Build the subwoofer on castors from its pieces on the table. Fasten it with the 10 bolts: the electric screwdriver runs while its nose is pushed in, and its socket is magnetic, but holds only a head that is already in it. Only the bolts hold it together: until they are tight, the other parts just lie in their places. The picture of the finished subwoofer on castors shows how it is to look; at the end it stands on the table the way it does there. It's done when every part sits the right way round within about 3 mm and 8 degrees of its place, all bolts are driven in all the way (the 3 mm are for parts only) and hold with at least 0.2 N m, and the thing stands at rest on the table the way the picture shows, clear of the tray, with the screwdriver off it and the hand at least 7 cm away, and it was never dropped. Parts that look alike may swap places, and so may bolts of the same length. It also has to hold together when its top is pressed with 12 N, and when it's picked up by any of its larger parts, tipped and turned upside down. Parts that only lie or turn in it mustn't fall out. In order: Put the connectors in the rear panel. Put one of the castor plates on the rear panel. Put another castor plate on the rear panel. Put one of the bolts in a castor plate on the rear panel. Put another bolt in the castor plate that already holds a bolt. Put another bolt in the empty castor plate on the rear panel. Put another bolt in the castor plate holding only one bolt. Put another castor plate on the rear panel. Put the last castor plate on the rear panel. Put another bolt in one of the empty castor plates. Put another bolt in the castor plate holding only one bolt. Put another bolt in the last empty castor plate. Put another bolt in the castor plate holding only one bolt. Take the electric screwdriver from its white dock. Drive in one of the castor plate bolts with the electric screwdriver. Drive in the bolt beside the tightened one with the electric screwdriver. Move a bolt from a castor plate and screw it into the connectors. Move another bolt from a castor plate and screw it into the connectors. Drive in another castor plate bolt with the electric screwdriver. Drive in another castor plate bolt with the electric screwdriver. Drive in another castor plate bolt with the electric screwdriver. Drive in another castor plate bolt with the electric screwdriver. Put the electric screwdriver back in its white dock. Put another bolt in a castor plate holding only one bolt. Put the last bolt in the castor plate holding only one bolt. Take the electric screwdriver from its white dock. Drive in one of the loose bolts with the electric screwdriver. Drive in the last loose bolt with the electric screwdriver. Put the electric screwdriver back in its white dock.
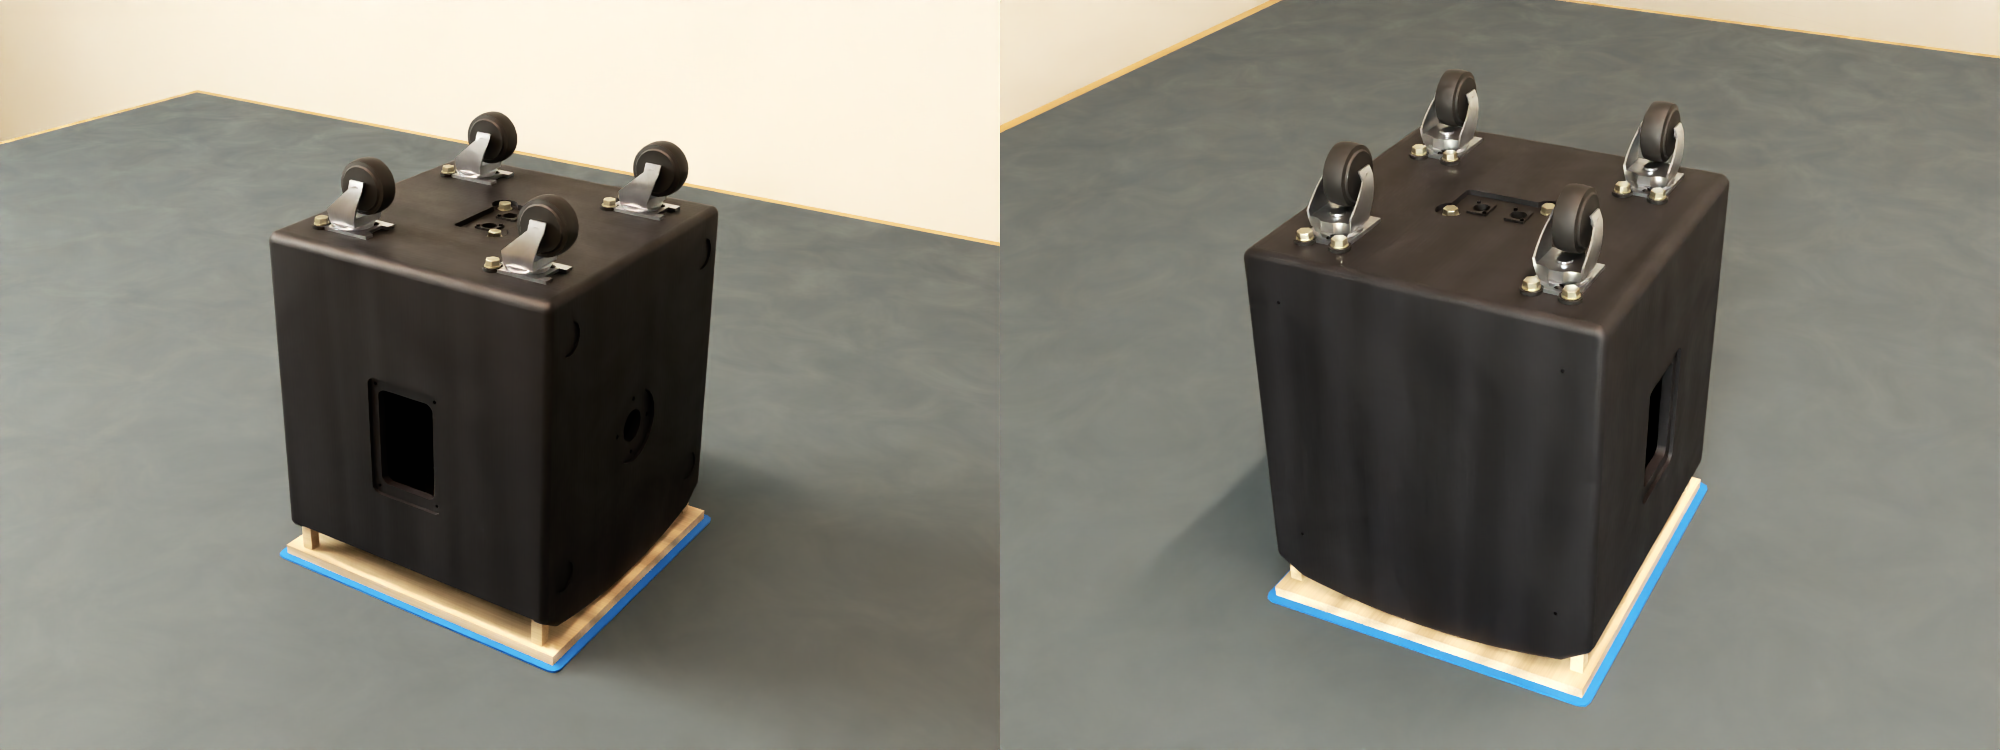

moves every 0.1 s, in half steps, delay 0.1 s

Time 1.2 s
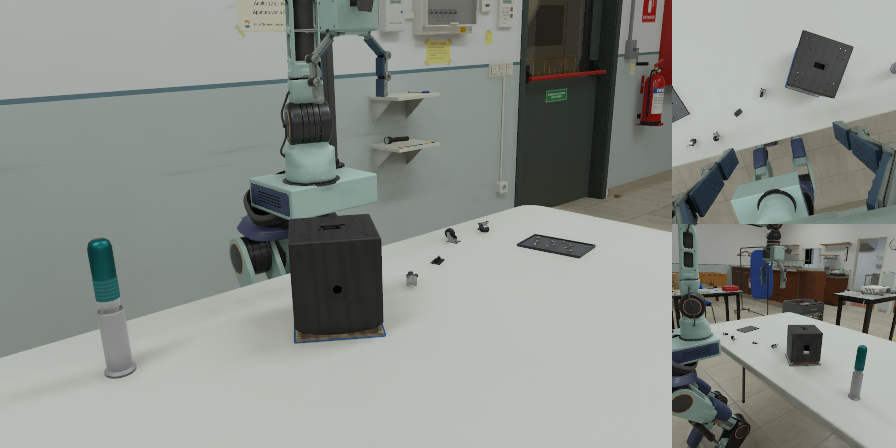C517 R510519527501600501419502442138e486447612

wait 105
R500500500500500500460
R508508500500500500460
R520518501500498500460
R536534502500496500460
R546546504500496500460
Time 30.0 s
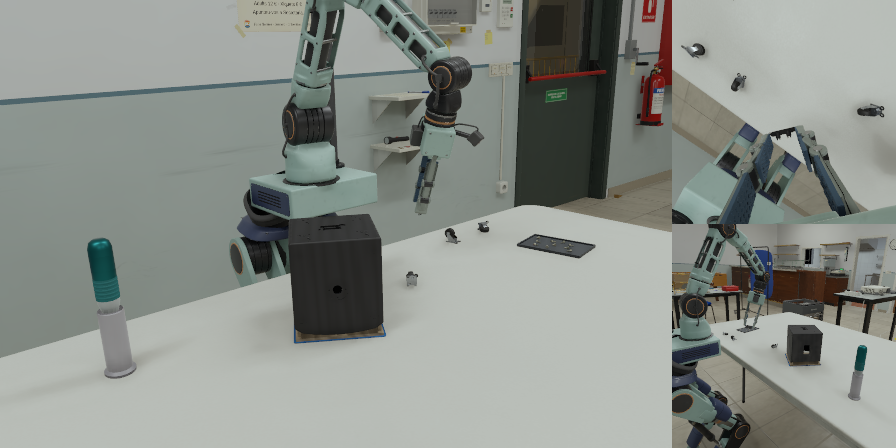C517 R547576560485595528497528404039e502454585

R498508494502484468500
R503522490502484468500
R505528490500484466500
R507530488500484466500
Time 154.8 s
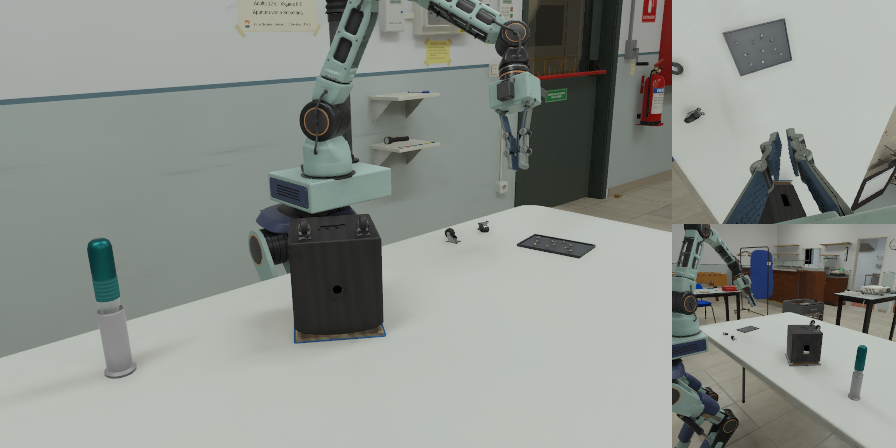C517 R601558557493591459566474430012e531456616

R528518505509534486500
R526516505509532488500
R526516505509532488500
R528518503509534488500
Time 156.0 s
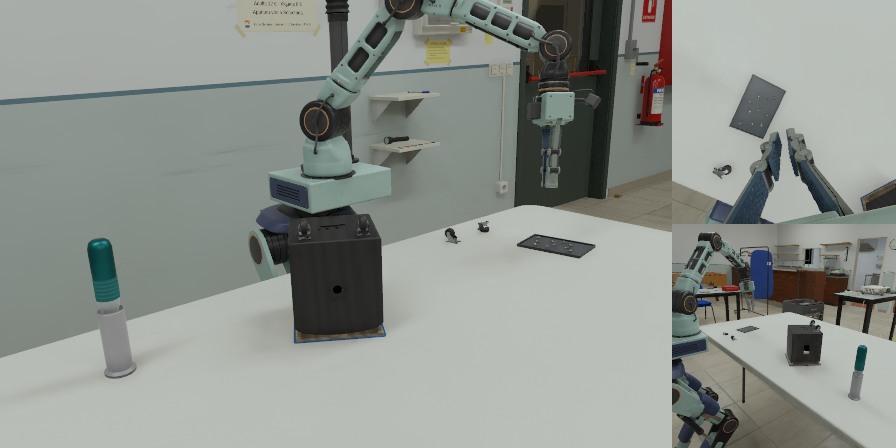C517 R621570562495599487490487401012e549469607

R532520508512534491500
R535518510512534491500
R533518510512534493500
R531516510512530493500
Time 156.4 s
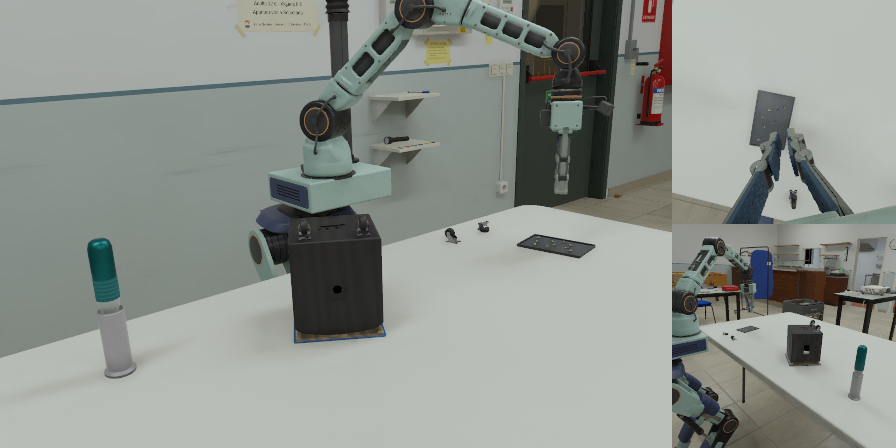C517 R627574564498600495467495406012e553473605

R531516510510526495500
R520510507506516496500
R508506504502506498500
hold
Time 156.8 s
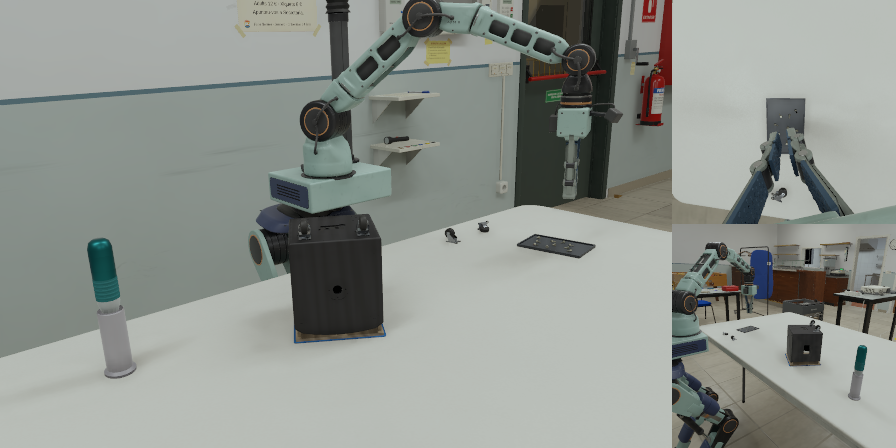C517 R632577566501600501452502412012e557478602

hold
hold
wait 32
R498500500500504500500
R496504502500518500500
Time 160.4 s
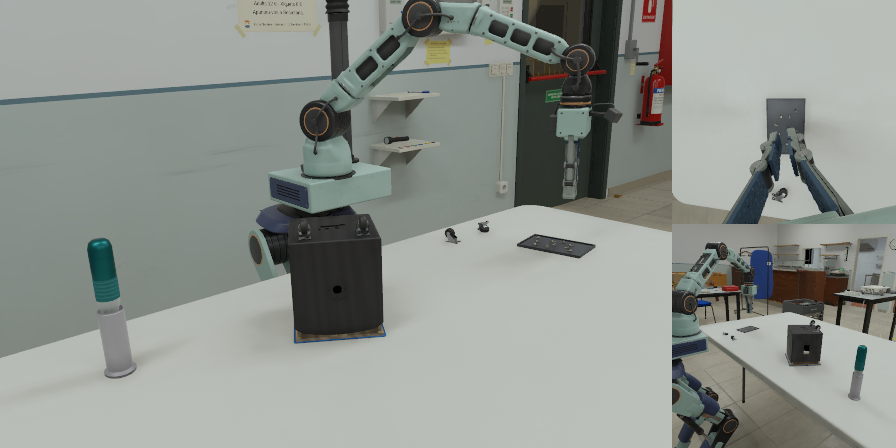C517 R632577566501600501451502413012e557478603

R496508504500532500500
R496510504500538500500
R496508502500538500500
R496506502500538500500
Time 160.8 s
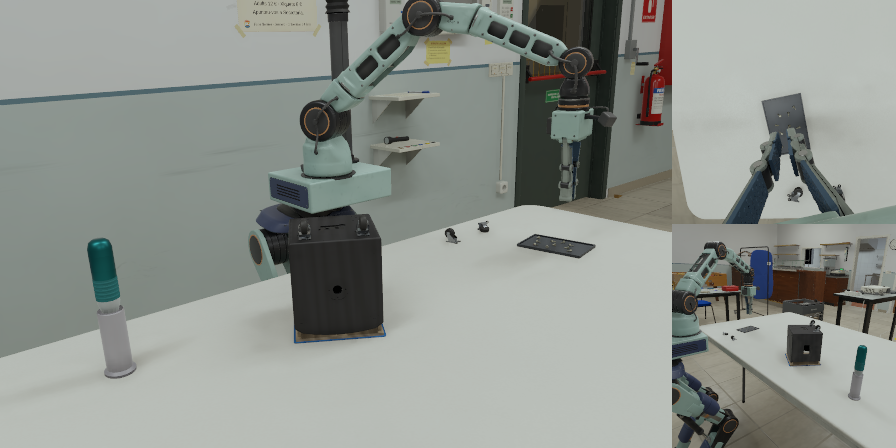C517 R631579566501600501430502428012e557478604

R496506504498538500500
R496508506498538500500
R496508504500538500500
R498506504500538498500
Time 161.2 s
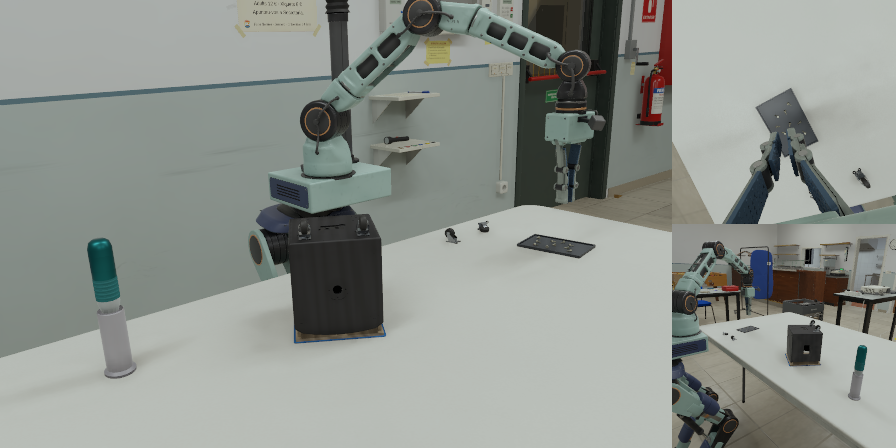C517 R630580567501600500413501451012e558477607

R496506502500538500500
R494506504500538500500
R494510504500538500500
R496508504498538500500
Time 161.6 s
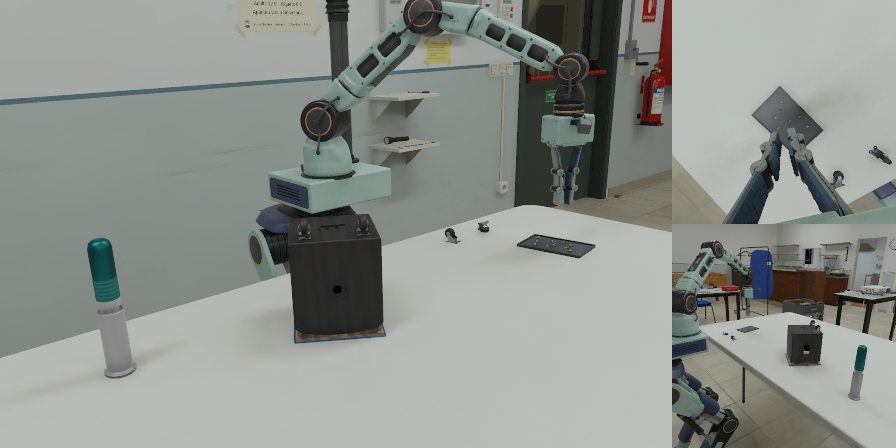C517 R629582568502600500403502475012e558477608

R496508504498538500500
R496508506500538498500
R494506504500538498500
R496506504500536500500
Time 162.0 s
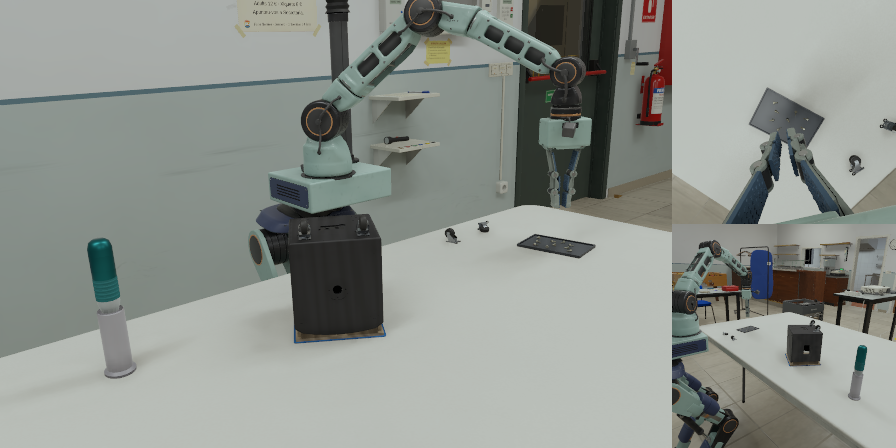C517 R628583569502600498400502504012e559477611

R496508504500538500500
R494508504500538500500
R494506504498538500500
R496506504498536500500
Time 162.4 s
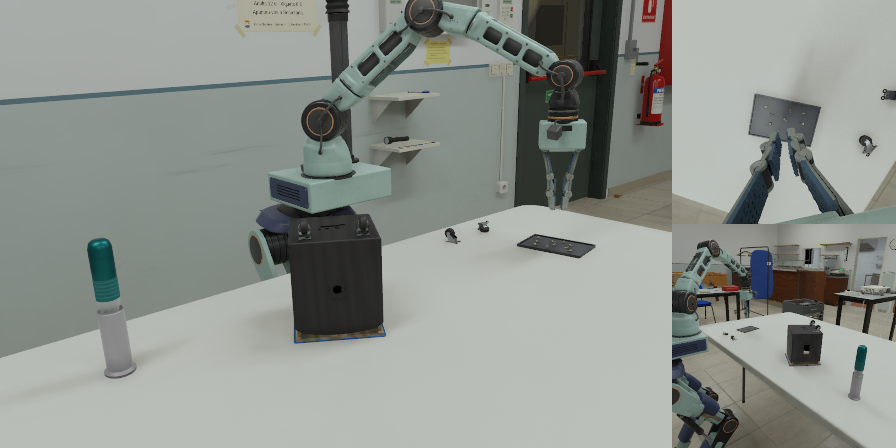C517 R627585570502600498405502532012e560477613

R494508504500538498500
R494508504500538498500
R494506504500536500500
R494508506500538500500
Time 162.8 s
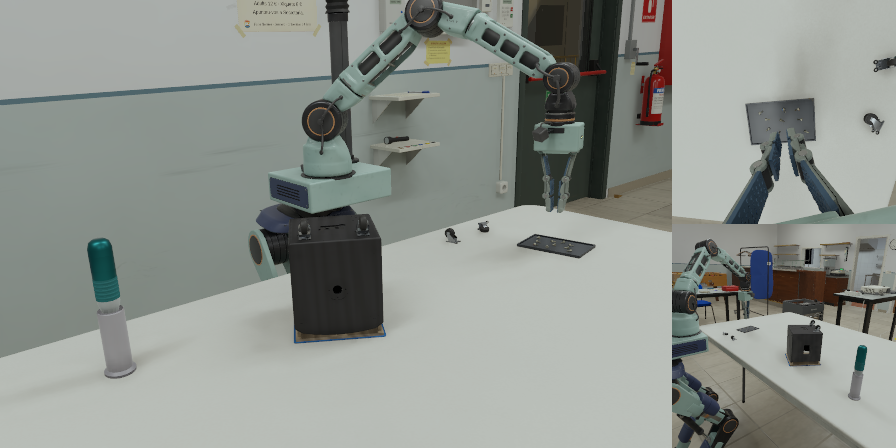C517 R626586571502600497418503558012e560477616

R494510504498538500500
R494508504498538498500
R494508506500538498500
R492506506500538498500
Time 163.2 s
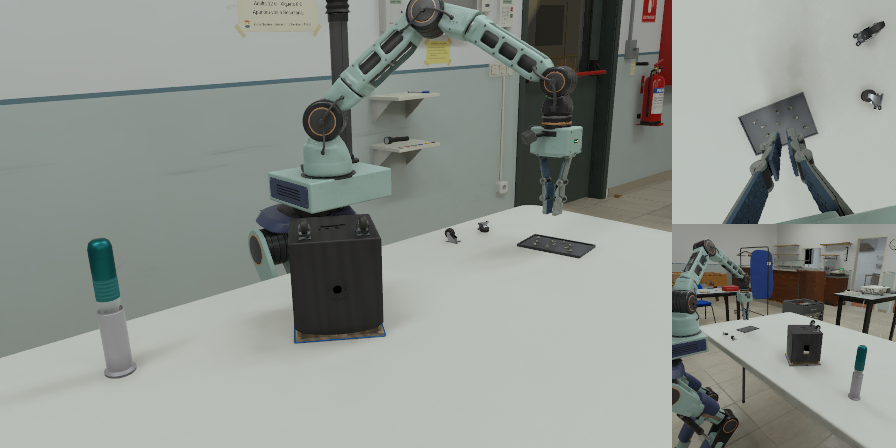C517 R624589573501600496442504581012e561477620

R494508506500536500500
R492510508500538500500
R490514507500538500500
R494514504500538498500
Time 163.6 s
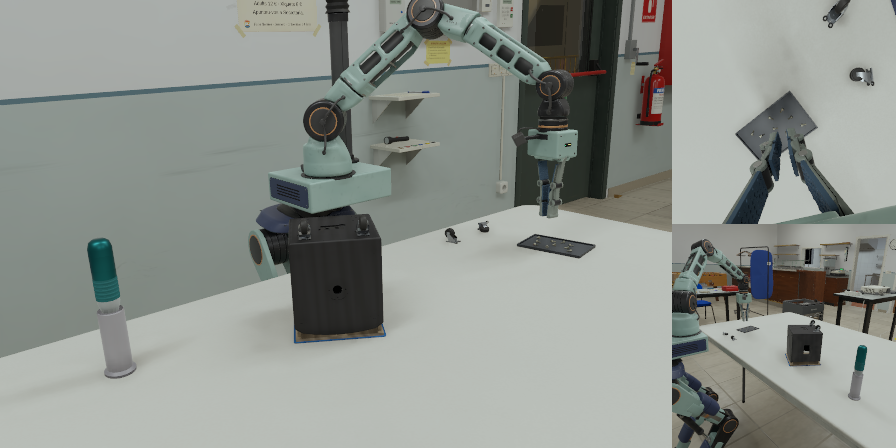C517 R623590574501600496464504593012e562477622

R496516502500536498500e511510517
R498520502500534500500
R500526502498528500500
R502530502498516498500
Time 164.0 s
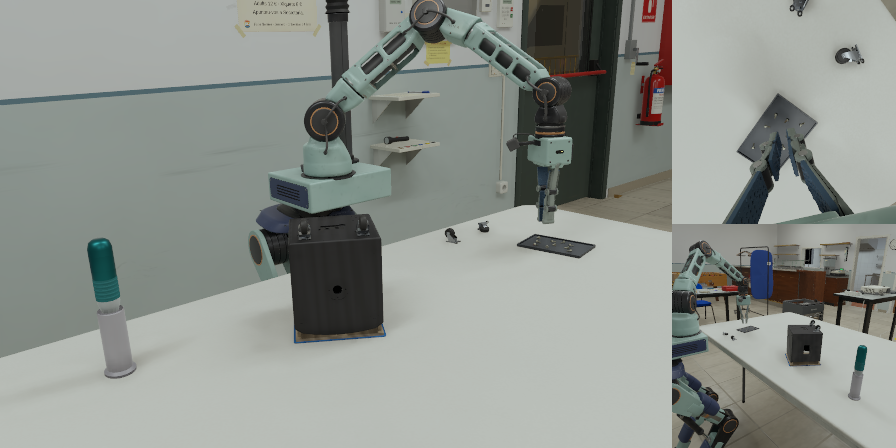C517 R622594575500600495490505599012e564479625

R500528502
R500516500500500500500
hold
hold
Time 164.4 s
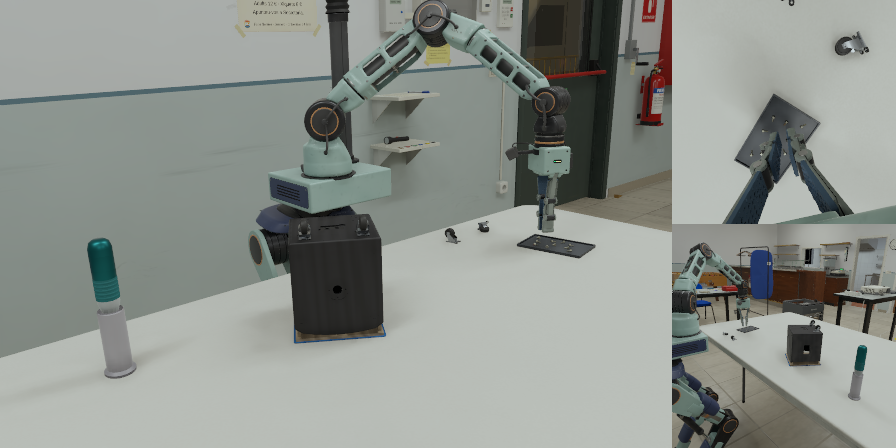C517 R623599575500600495494506600012e566481626

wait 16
R502504500
R502506500
R504510502
R506510502
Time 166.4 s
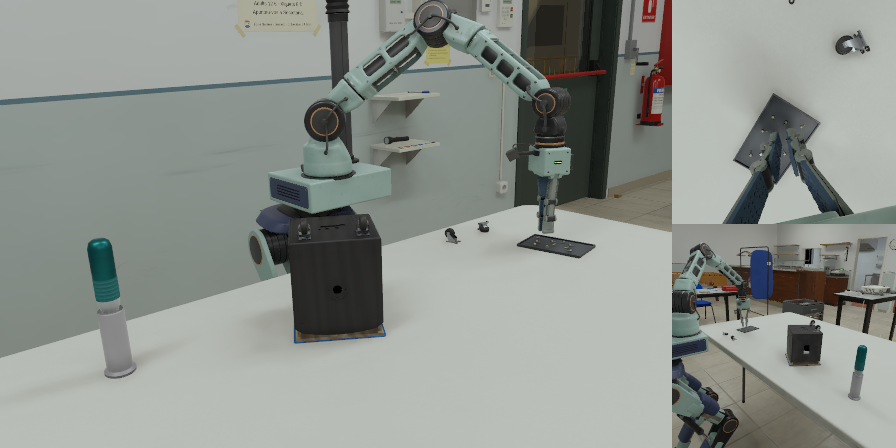C517 R623600575500600495494505600012e566482626

R504512502
R504510500
R504508500
R504508500
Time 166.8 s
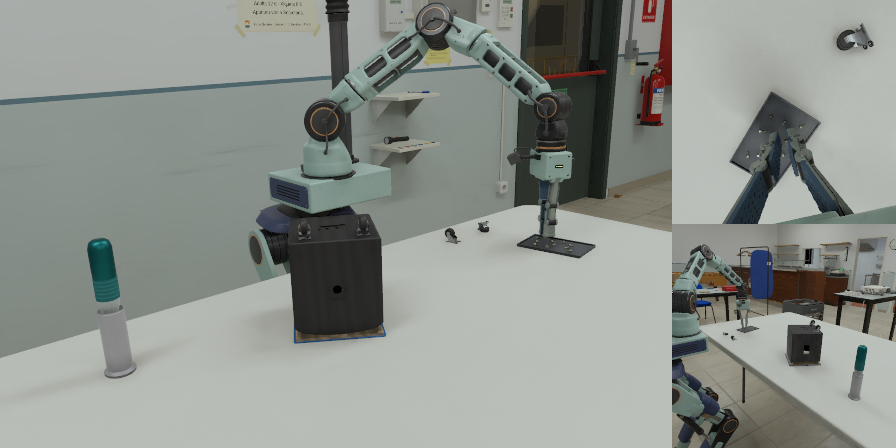C517 R624602576500600495494505600012e567483625

R502510502
R502510502
R502510500
R502510500
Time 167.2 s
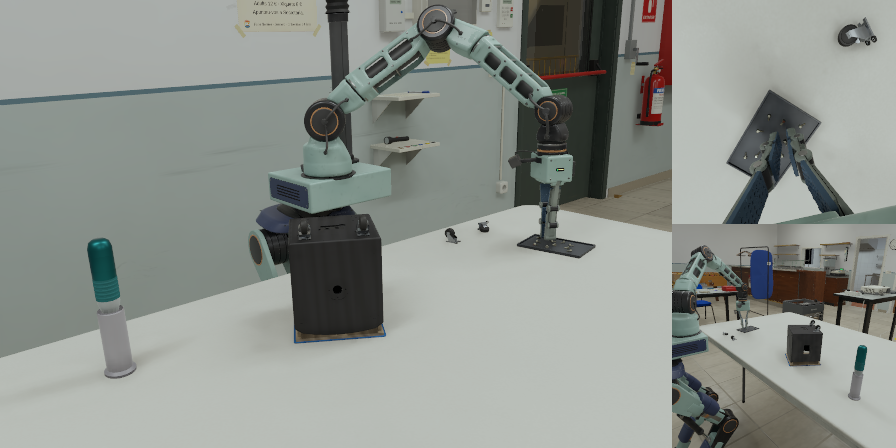C517 R625604576500600495494505600012e568485625

R500508500
hold
R498502500
R500504500
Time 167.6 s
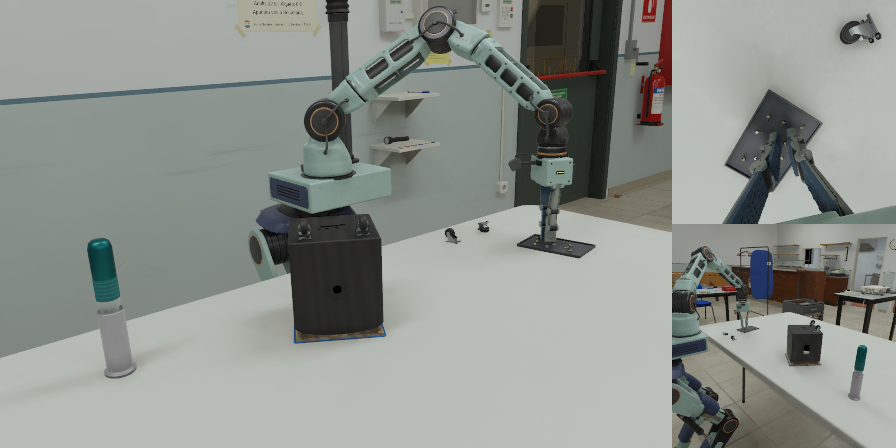C517 R625606576500600494494506600012e569486625

R500504500
R500504500
hold
R502502500
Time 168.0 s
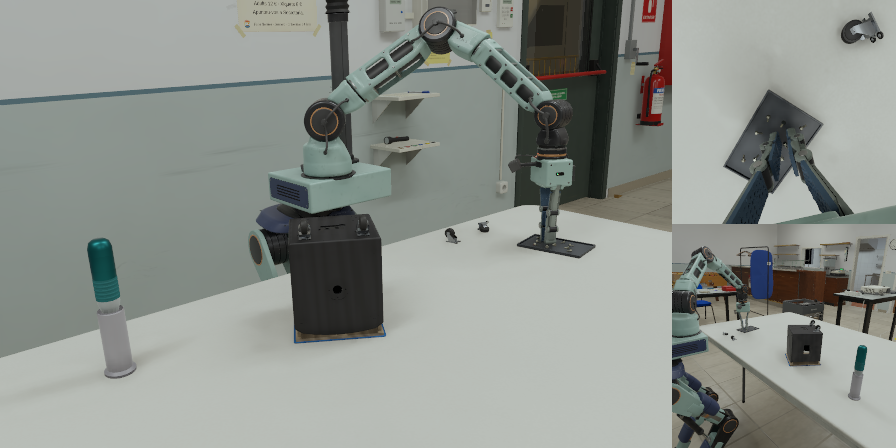C517 R625606576500600495494505600012e569486625

R502504498
hold
R500500500
hold
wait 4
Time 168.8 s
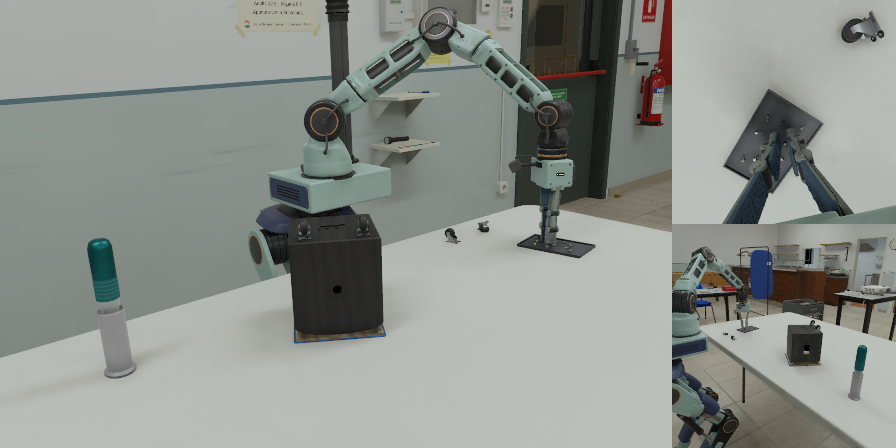C517 R625607576500600495494505600012e569486625

hold
R500500500500500500488
R500502498
hold
R500502500
hold
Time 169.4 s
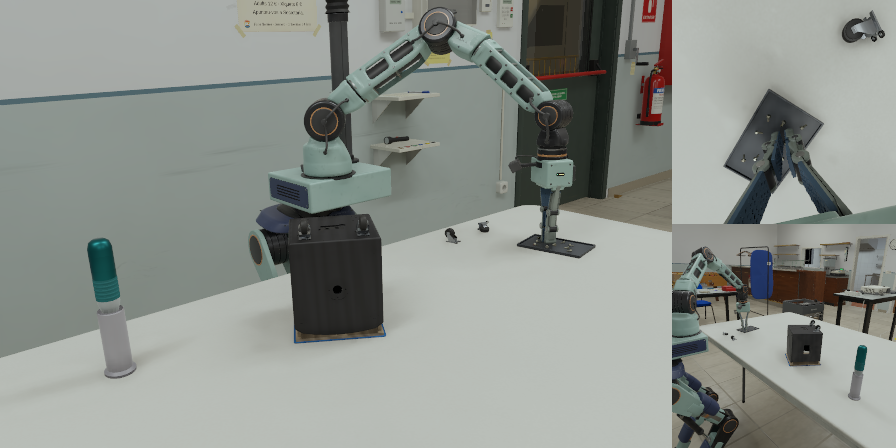C517 R625607576501600495494505600006e569486625

hold
hold
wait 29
R498496498
R496480496
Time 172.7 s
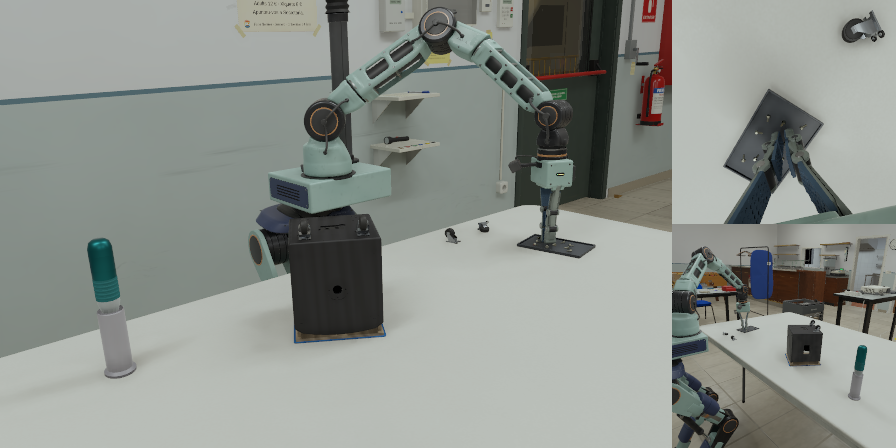C517 R625606576500600495494505600006e569486625

R489468483496498500500
R478466459494494500500
R465472436492492500500
R454474420488490501500
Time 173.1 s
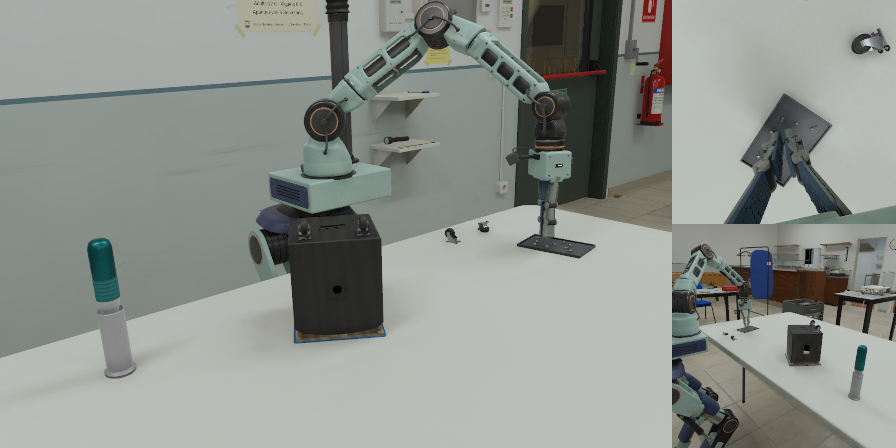C517 R620600567501600490490510599006e566482623

R448478415486488501500
R449478412486486501500
R449478410486486501500
R449476412486486503500
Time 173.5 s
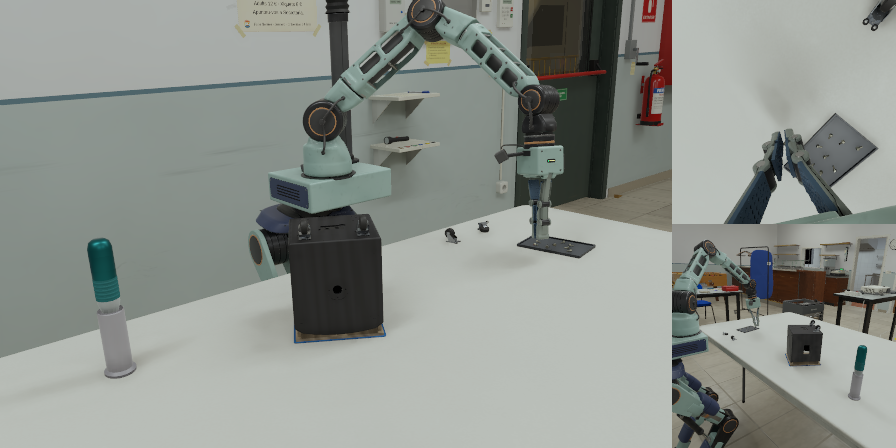C517 R610595550502598482482518597006e562478619

R445476413486484503500
R441476411484484503500
R440478415484484505500
R440476419484482507500
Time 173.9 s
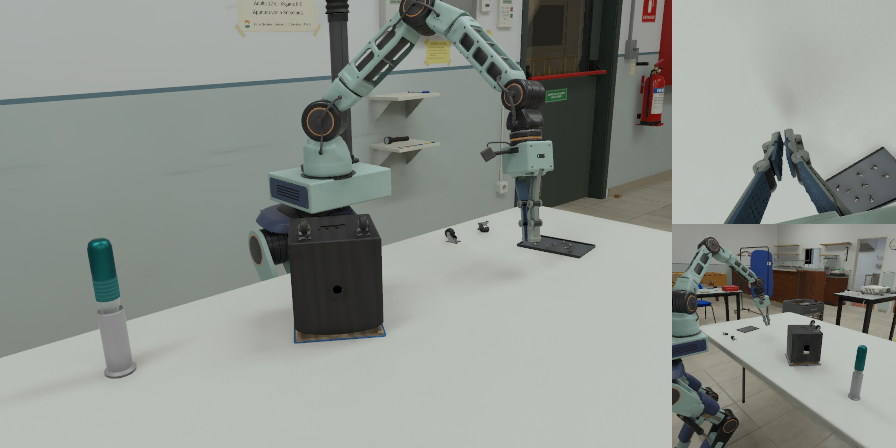C517 R598590531503596472470528591006e557475613

R438472423484480507500
R434474427484480505500
R430474428484480507500
R428474432484480509500
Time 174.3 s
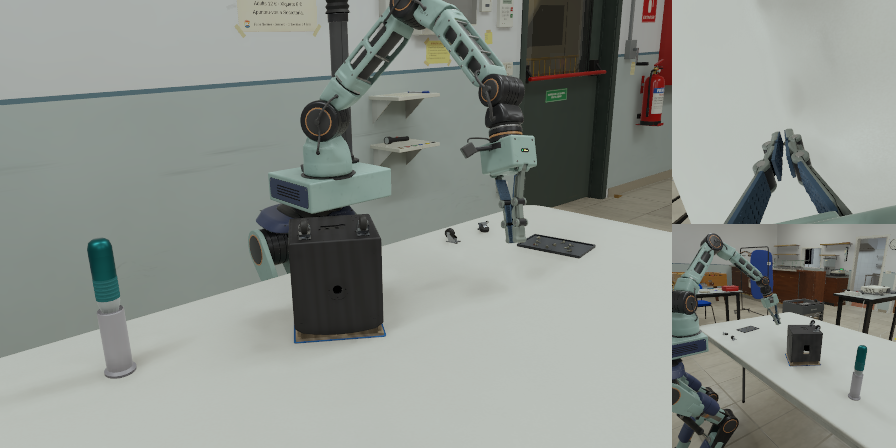C517 R582584512504592460453537581006e549470606

R429472436482478509500
R427474440482478509500
R425472444482476509500
R425470448483474511500
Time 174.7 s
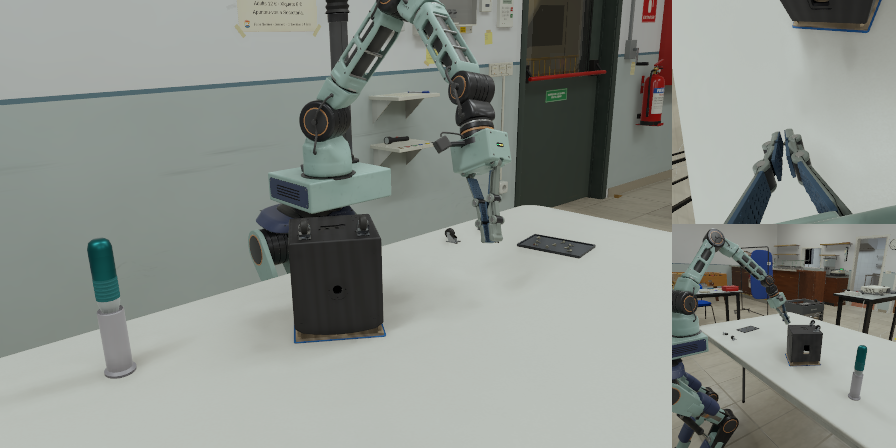C517 R566578498506586450438543566006e540466601

R427470452483474513500
R428470454483474513500
R430470458483474513500
R426470462483472515500
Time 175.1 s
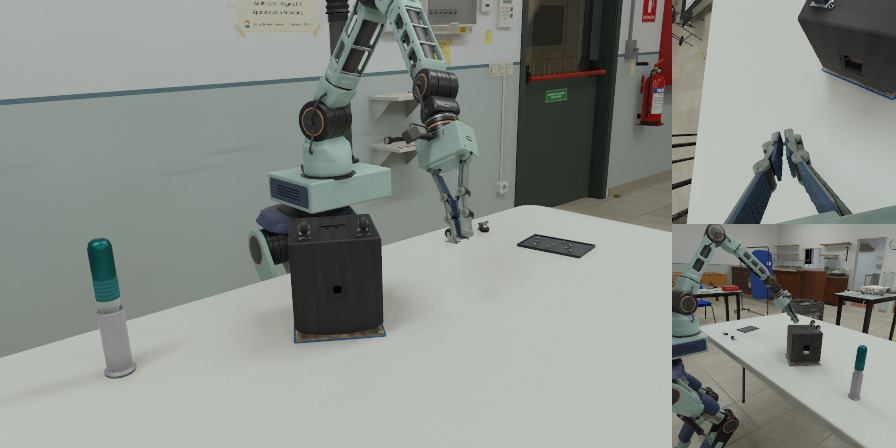C517 R550571487509580440422543546006e529461598

R428472468483472515500
R433472473483472515500
R439472479483472517500
R439476485483472517500
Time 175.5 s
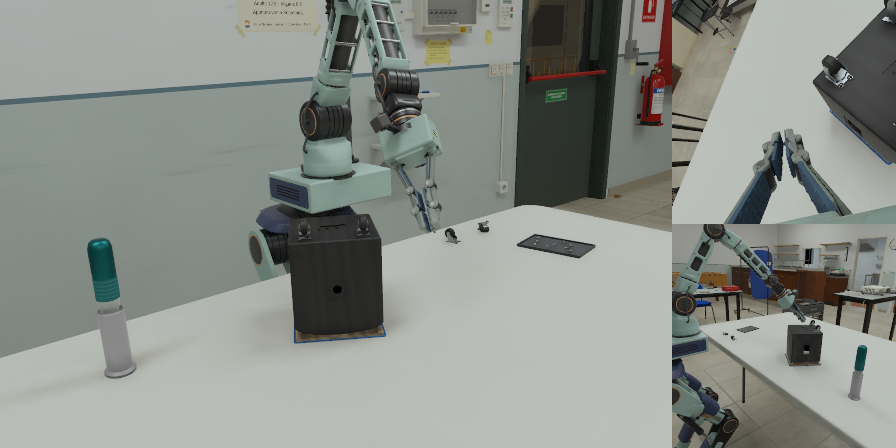C517 R536565481514572432410537522006e514457596

R441478489483472517500
R444476493483470517500
R446476499483470519500
R448478503485472519500
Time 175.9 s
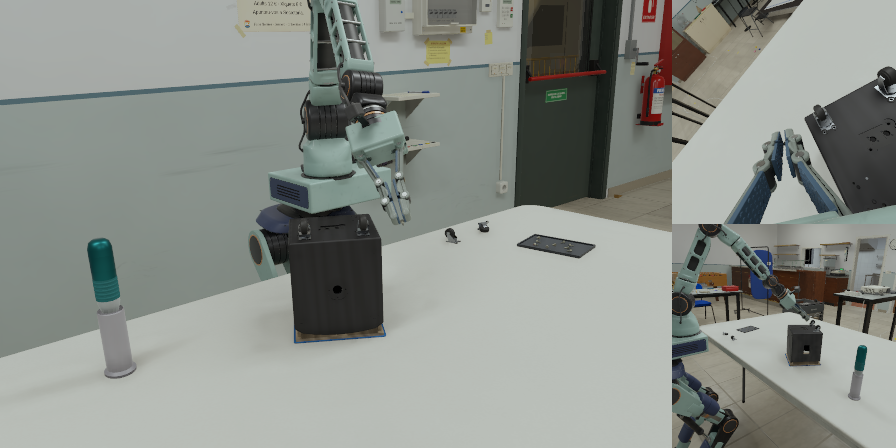C517 R524560479519566427404528500006e502455596

R452482506485472519500
R455484512485472519500
R453484516485474517500e465494522
R451486519487476517500
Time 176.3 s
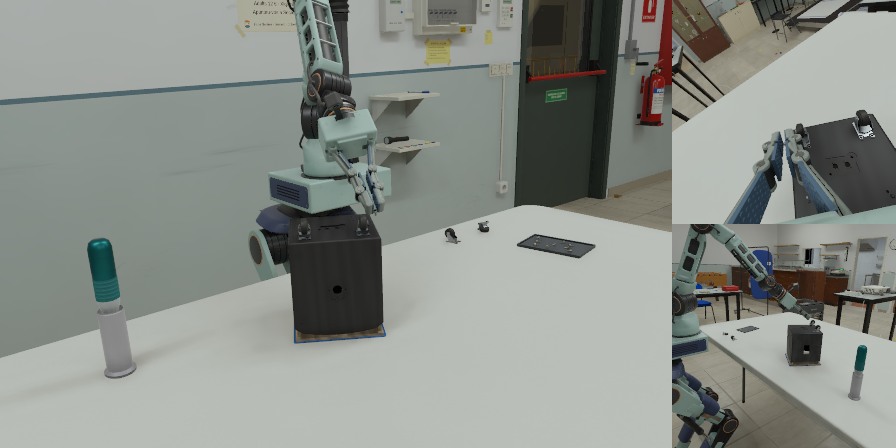C517 R514556481526560425404512477006e489454599

R461494512491480514500
R478504493493486510500
R493512484
R499508490498498502500
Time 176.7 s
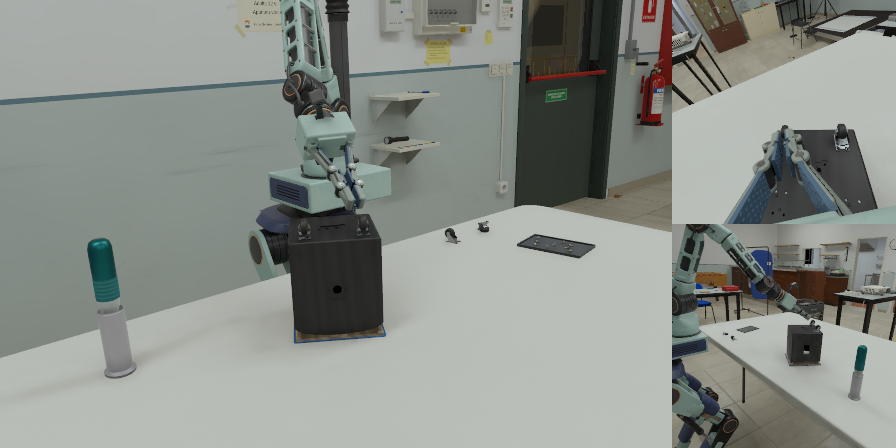C517 R508555482531558424407501463006e484454601

R498502498
hold
hold
hold
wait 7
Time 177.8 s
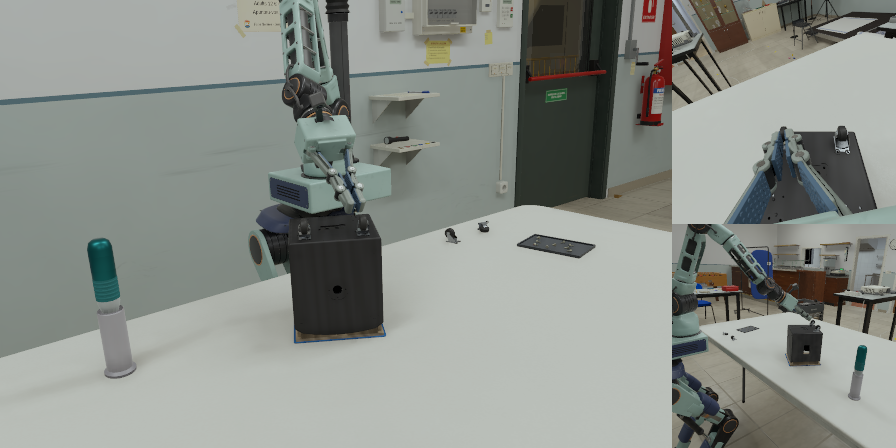C517 R508556481530557424407501463006e484454599

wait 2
R502502500496498498500
R502506500490498495500
R500508500484500493500
R498510500482502495500
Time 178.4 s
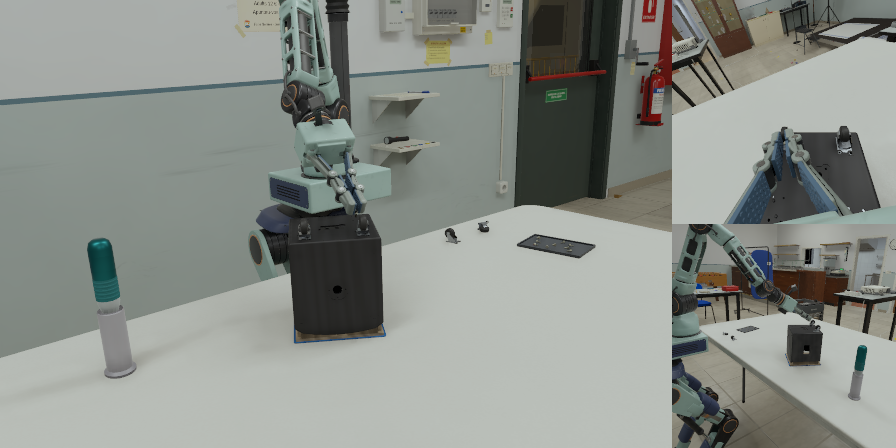C517 R508557481533551420407501463006e484455597

R498510498482500495500
R498512498482500493500
R498512500482500493500
R500510500482500493500
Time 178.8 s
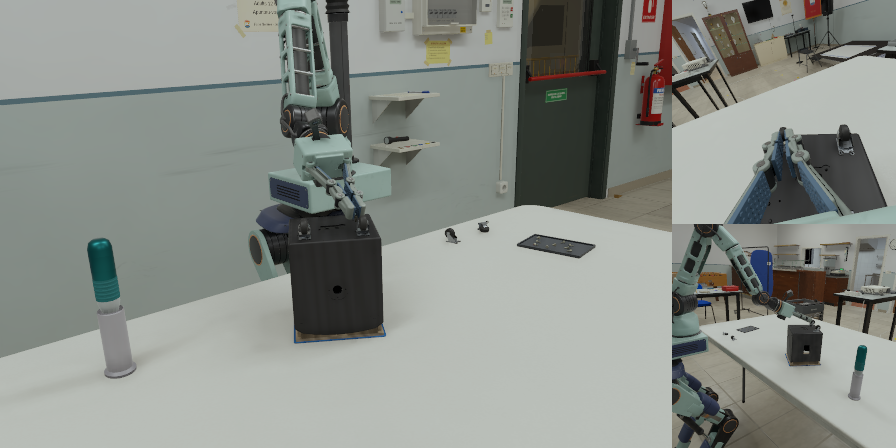C517 R507559481534540415407501463006e483457593

R500510500482500493500
R500512500484500495500
R500512500
R500510500498500498500
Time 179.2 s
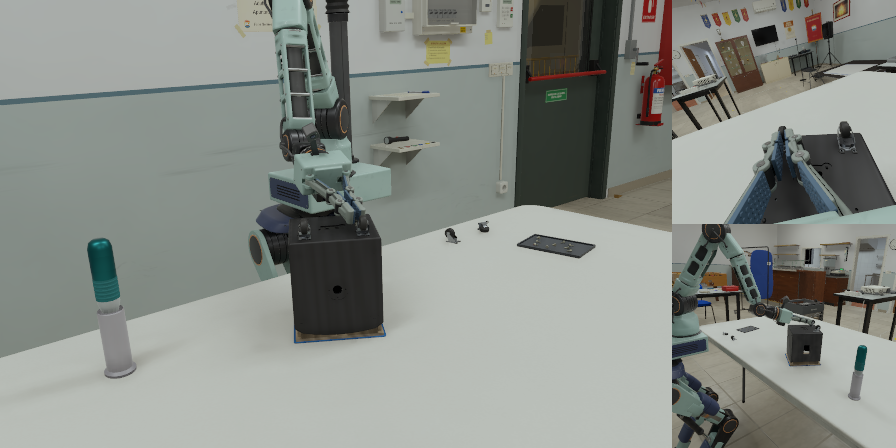C517 R507561480536527411407500463006e480463584

R500506500
R500506500
R500504500
R500504500
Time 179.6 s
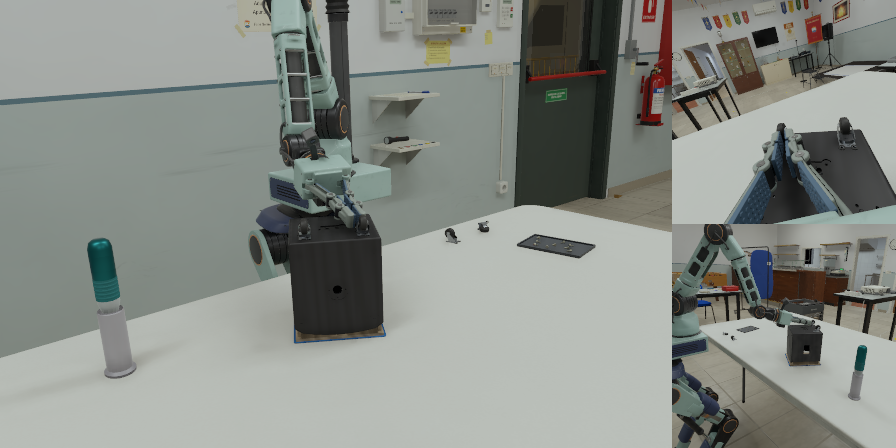C517 R507562481536527411407500463006e480464582

R500504500
R500504500
R500506500
R500500500500500500500
hold
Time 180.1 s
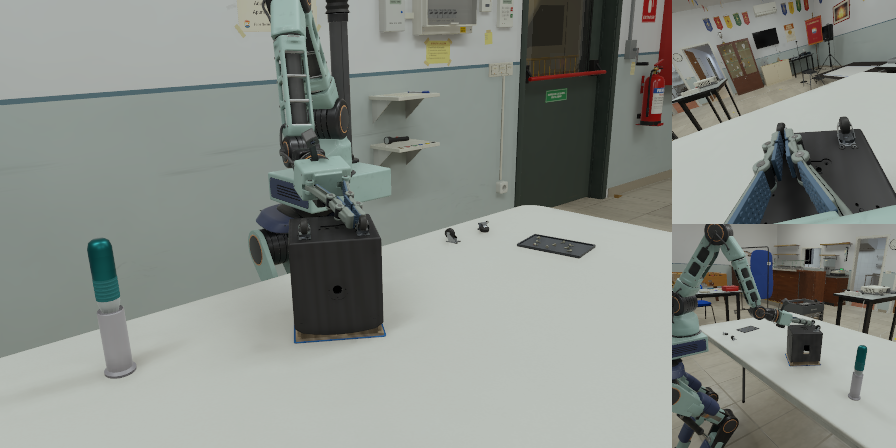C517 R507562481536526410407500463006e479464582

hold
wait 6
R502502500502500502500
R504502500
R504502500500500500500
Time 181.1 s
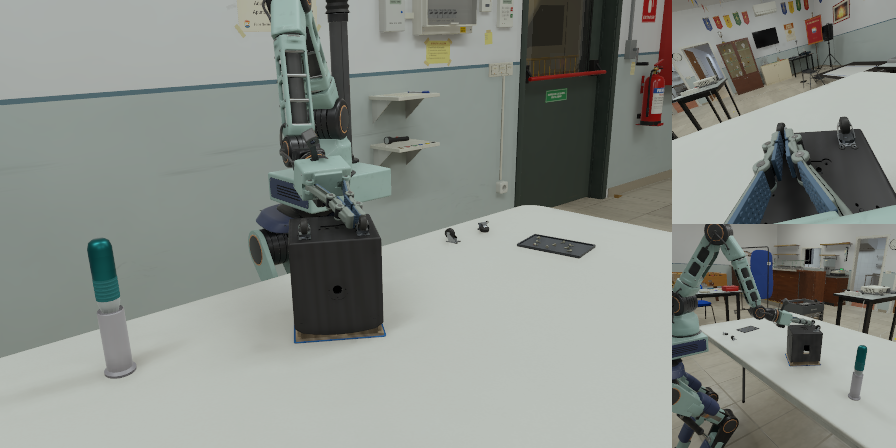C517 R508562481536527411407500463006e480464583

R500502498
hold
R498500498
R496500498
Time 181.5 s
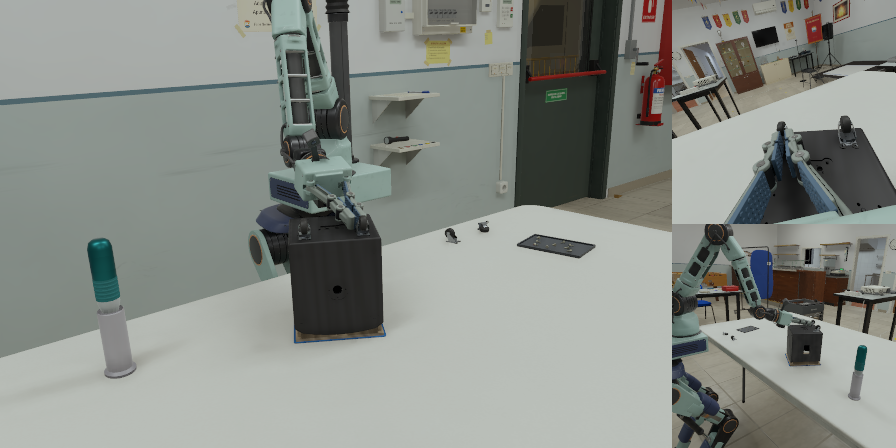C517 R508563480536527411407500463006e480464582

hold
R498500500
R498500502
R500500502
